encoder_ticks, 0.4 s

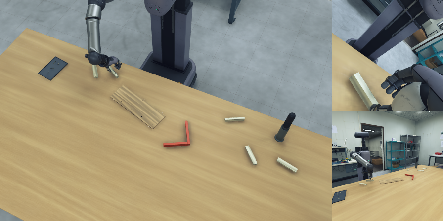R joints 103 16 43 60 -27 -88 -138, 492 -83 40, 0 0 -100, -94 34 0, 30, tips 13 18 105, 17 61 105, 3 61 105, -10 62 102. Torso joints 684. Base. Camera 1472 723 1552, -48 -23 -85, -42 91 -1
3220,2224,2542,2727,1745,1044,481,30,13,18,105,17,61,105,3,61,105,-10,62,102,684,0,0,2048

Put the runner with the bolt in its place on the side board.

3181,2213,2536,2703,1738,1061,461,31,13,18,105,17,61,105,3,61,106,-10,62,102,684,0,0,2048
